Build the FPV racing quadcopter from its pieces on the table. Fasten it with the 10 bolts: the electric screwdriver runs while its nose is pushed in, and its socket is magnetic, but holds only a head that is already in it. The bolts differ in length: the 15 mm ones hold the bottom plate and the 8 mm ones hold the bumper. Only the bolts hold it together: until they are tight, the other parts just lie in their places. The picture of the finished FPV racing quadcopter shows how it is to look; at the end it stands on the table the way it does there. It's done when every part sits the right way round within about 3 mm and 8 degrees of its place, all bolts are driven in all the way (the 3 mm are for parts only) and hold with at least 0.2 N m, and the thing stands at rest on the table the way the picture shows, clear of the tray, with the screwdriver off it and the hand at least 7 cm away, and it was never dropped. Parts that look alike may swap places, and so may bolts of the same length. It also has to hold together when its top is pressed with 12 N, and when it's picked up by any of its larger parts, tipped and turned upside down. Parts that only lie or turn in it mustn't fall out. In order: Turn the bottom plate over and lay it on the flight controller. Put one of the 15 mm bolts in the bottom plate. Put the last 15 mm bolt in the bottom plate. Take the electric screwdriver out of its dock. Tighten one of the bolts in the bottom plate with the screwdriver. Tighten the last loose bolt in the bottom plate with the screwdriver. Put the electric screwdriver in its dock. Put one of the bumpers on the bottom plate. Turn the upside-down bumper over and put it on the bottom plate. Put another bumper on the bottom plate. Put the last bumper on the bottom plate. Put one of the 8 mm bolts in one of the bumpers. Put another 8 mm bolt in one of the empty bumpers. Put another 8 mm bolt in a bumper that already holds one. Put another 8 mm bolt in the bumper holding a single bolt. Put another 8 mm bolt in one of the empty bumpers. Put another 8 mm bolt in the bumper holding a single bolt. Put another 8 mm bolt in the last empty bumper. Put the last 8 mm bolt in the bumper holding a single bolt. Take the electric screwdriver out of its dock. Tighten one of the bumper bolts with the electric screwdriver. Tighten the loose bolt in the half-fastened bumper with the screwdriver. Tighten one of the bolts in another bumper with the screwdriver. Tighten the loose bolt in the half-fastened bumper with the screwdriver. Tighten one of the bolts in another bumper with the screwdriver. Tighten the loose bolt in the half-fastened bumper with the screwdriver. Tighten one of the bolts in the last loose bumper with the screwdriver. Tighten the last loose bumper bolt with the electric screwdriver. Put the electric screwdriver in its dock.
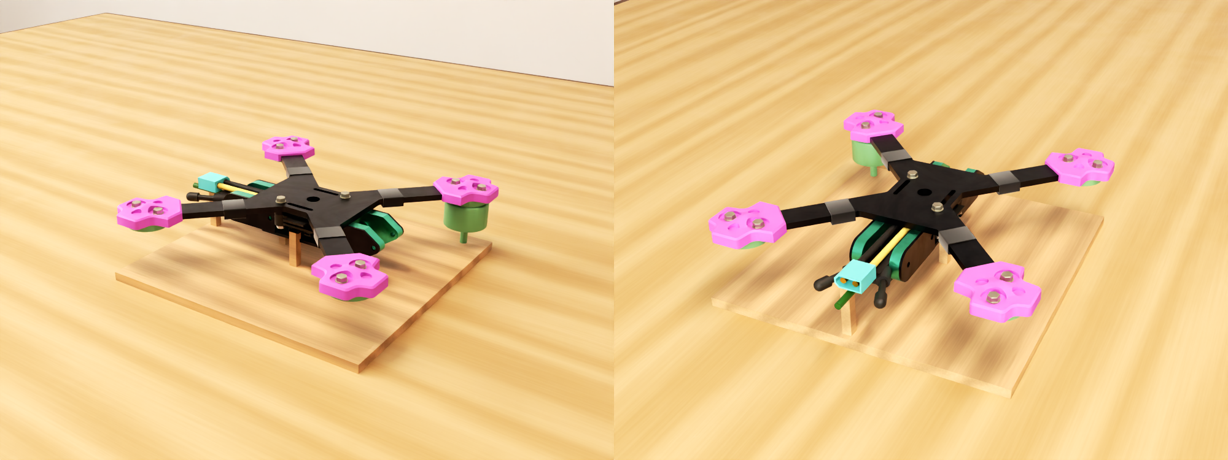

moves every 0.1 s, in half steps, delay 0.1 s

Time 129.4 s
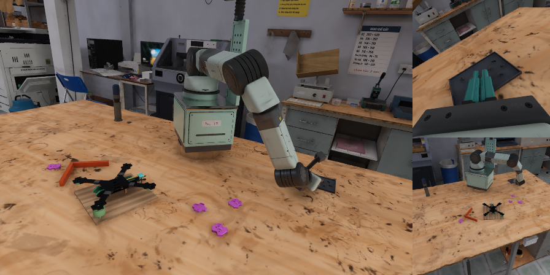C522 R607609441568539562562515423006e526517419

R461476487493504504500
R439476482491506504500
R420478479487510507500
R407480476485512509500
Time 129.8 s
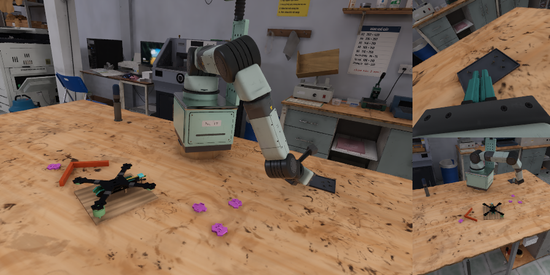C522 R595604438569546556557512419006e516506417

R399484475484512509500
R399488475485510509500
R396488472486510511500
R398486471486512513500
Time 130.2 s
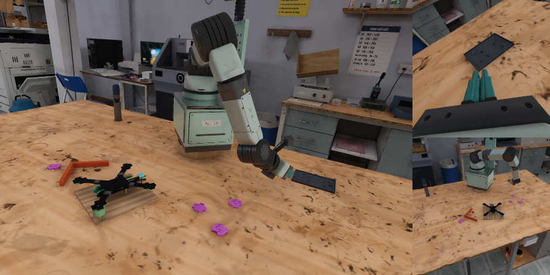C522 R574601433570556544550506413006e500494417

R396486472484512513500
R395486474486512513500
R397486474487512515500
R395486474489512515500
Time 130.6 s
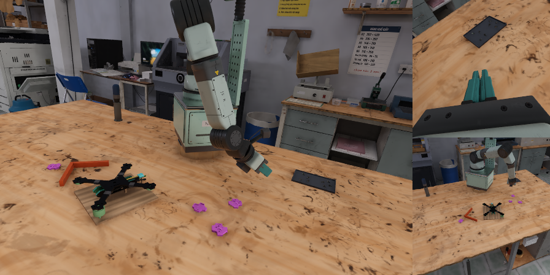C522 R553598427568567531541501409006e486483422

R392488473489512515500e459450531
R389490473489512516500
R391492475489512516500
R391494477491512518500
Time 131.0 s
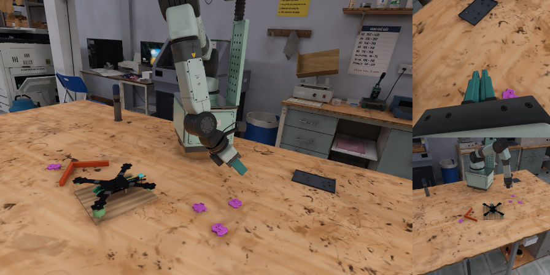C522 R533596422563575521534498406006e479475427

R391492473491514518500
R394492472491512518500
R394494472493512518500
R392496471494512520500
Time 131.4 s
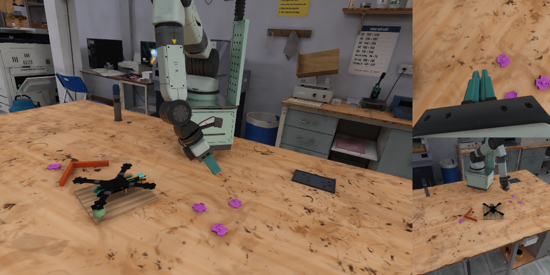C522 R511594417555583511526496403006e473468433

R392498473496514519500
R391500475496514519500
R389500477496512519500
R387498478498512521500e497494507
